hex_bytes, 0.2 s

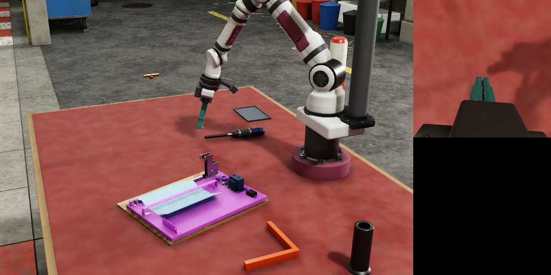R -32 641 1653, -24 97 3, 8 -1 100, 2. Camera 1456, -1 38 92, 100 2 0

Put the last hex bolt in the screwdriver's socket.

80E76D8737F78135C6FFF
